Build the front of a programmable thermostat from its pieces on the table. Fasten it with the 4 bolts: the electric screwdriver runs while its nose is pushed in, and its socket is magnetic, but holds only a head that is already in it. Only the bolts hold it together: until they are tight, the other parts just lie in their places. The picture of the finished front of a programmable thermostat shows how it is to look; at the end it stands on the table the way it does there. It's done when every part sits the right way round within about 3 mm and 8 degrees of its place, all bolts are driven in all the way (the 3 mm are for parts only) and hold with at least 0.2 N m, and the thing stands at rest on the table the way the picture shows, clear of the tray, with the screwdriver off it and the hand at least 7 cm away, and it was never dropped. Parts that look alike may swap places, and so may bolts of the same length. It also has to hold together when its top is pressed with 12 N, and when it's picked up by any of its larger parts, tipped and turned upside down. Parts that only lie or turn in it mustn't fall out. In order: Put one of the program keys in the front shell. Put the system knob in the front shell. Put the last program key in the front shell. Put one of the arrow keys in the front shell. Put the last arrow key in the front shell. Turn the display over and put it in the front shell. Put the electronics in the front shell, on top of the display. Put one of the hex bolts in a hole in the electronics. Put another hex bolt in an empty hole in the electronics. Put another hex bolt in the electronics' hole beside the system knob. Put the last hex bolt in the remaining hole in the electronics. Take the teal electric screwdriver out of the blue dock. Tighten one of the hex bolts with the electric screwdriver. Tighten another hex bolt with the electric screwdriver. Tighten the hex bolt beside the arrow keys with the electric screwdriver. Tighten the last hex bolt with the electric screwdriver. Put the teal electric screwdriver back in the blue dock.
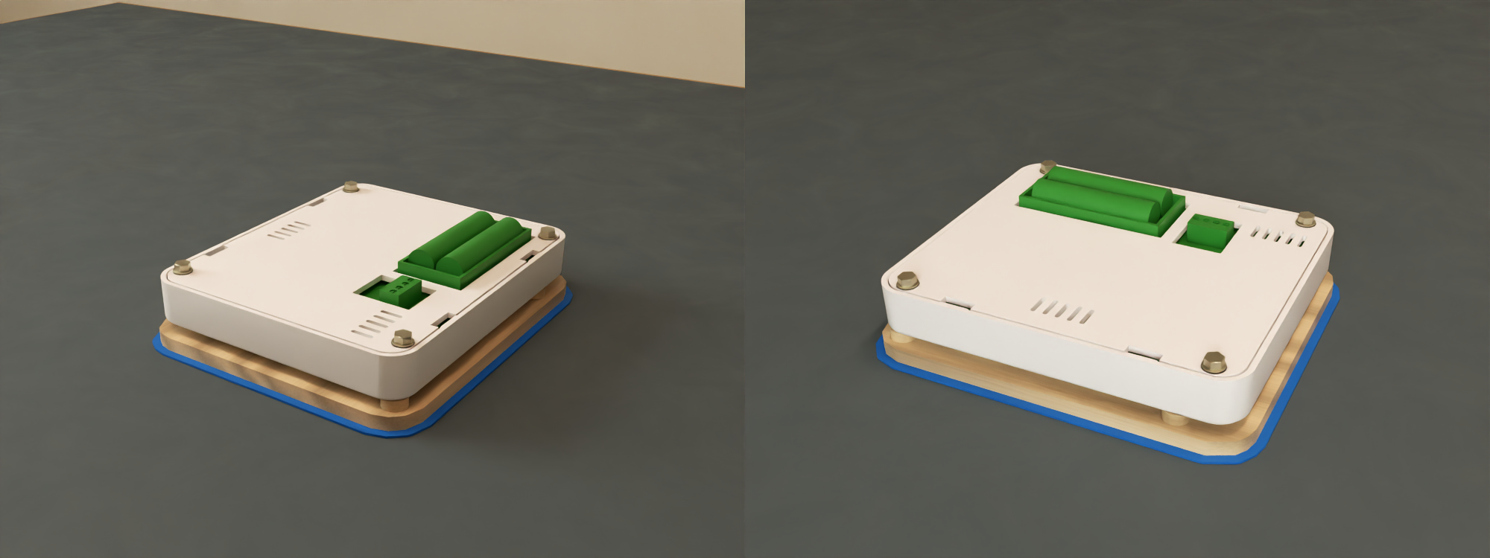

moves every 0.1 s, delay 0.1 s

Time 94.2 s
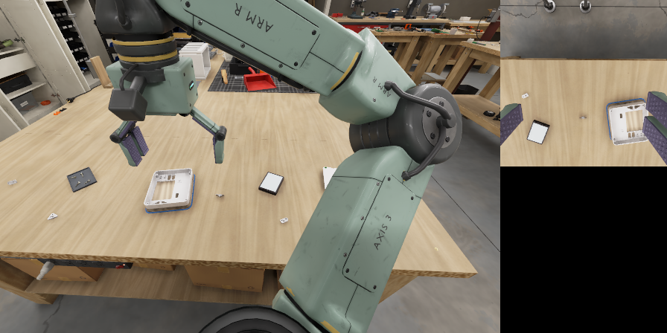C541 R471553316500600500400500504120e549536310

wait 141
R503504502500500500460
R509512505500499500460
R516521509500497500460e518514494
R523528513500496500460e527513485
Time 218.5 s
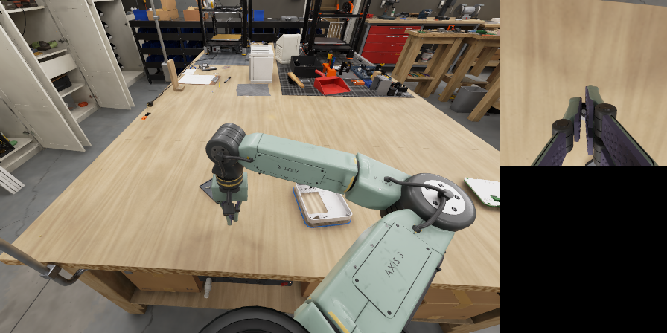C542 R489622336499600500400499504003e573570302

R535499506500539499500
R535499505500540499500
R535500505501540500500
R535500505501539500500
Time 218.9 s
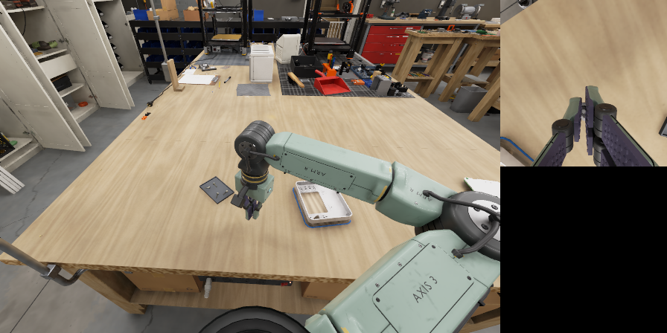C542 R504621339500600500419500559003e580567290

R535500506500539499500
R535499506500539499500
R535499505500539500500
R535499504500539500500
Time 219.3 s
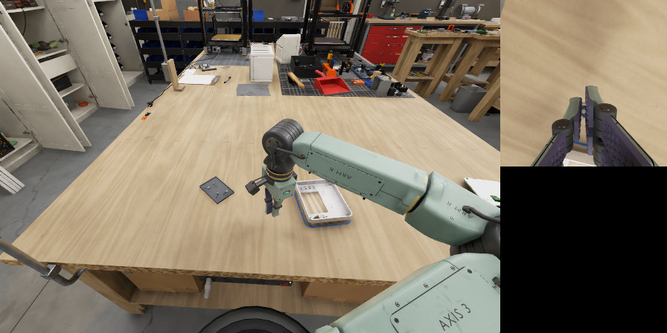C542 R519621341500600500466500594003e584565279

R536499504500540499500e505497480
R536499505500540499500
R536499506500540499500
R536500506500540499500
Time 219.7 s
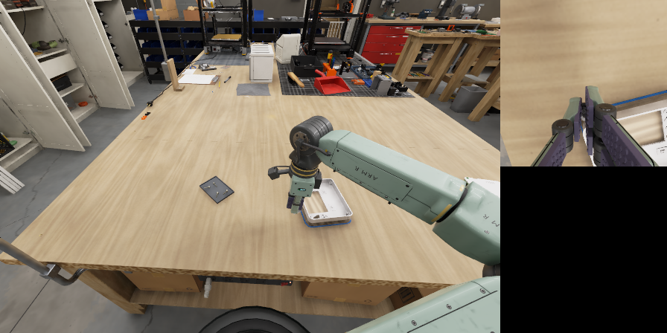C542 R534620343500600500523500597003e587563270

R533502506500538500500
R532504505501535500500
R523509504501526499500
R513515502500515499500
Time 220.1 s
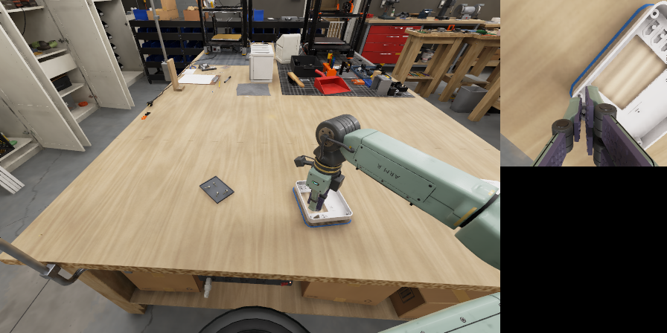C542 R549621346500600499572501569003e587561264

R505514502500507499500
R502507501500502500500
hold
hold
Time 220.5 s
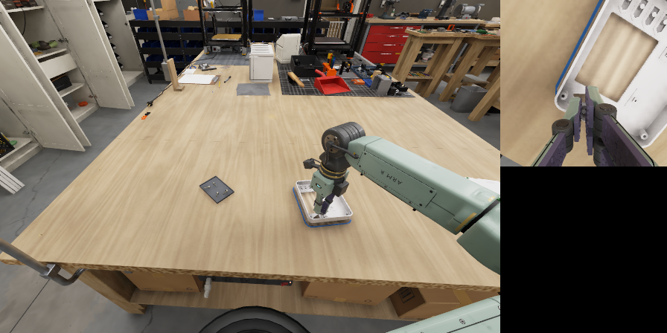C542 R552626347501600499581500558003e588562264

hold
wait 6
R500501500
R499503500
R499505500
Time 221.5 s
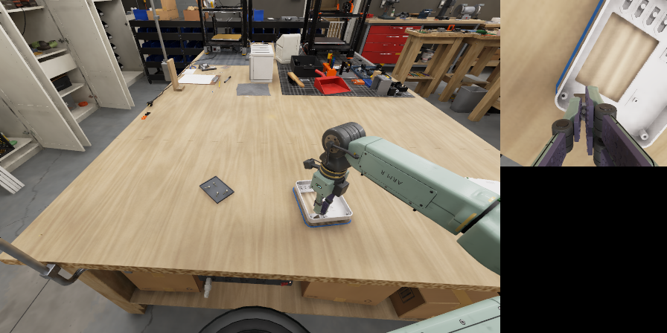C541 R552626347500600499581500558003e588562264

R499505500
R500505500
R500504501
R500505501
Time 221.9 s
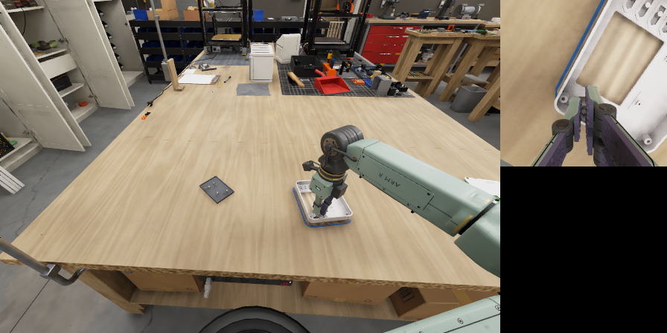C541 R552628347500600499581500558003e588563264

R500505501
R500505500
R500504499
R500504498
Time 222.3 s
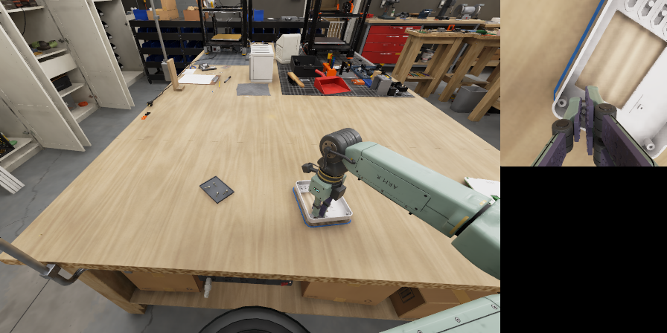C542 R552630347500600499581500558003e588564265

R501504498
R500503499
R500503500
hold
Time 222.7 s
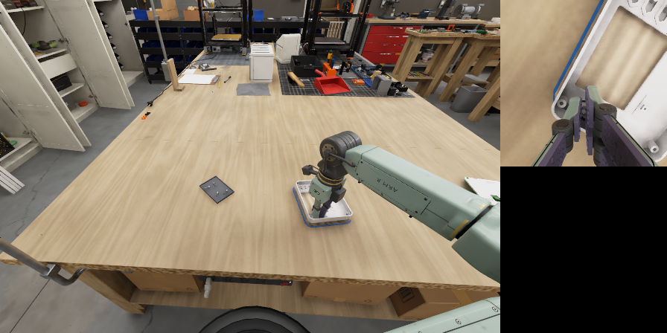C541 R552632346500600499581500558003e588565264

R500501500
R500501499
hold
R501501500500500501500
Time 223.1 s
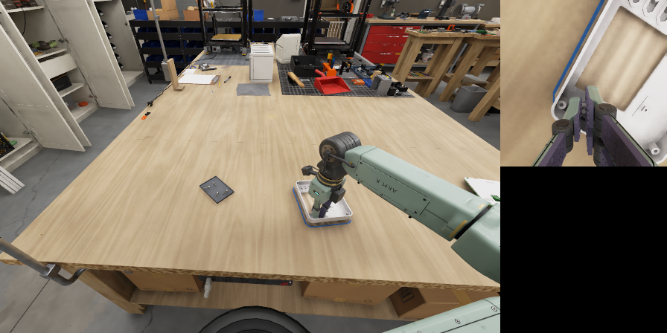C542 R552632346500600499581500558003e588565264

hold
R500501500500500500500
R499501499
R500502500
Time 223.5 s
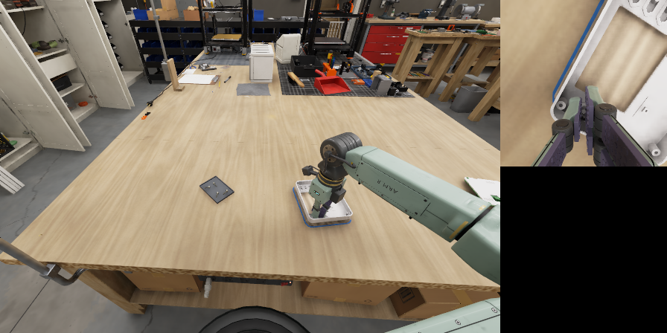C542 R552632346500600499581501558003e589566264

R501502500
R501502500
R500502499
hold
R500502500
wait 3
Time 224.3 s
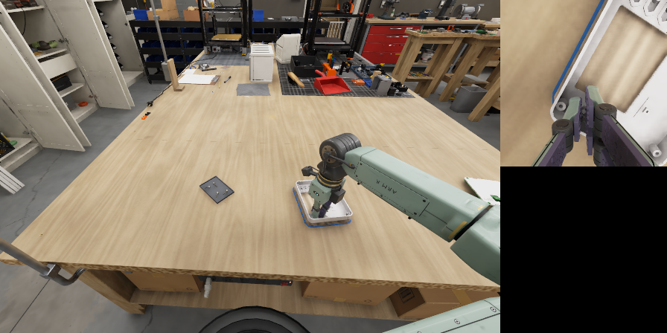C541 R552633346500600499581500558003e588566264

hold
hold
R501502500500500500514
R501502500500500500503
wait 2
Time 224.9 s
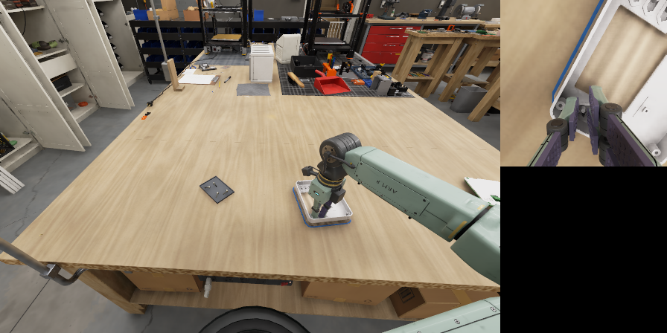C541 R552633346500600499581500558010e588566264

hold
hold
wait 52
R500498500
R500489500
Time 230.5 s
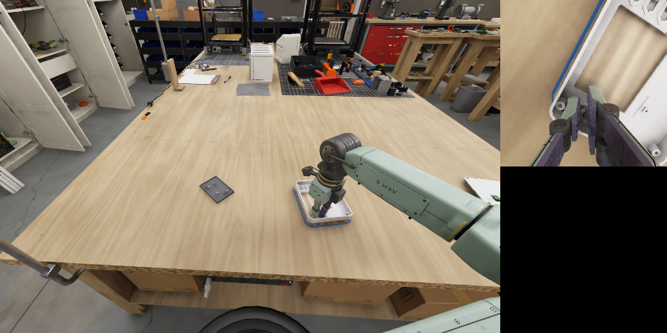C541 R552633346500600499581500558008e588566264

R501477503500497500540
R504467509500490500540
R508466515501481500540
R512474520501474501540
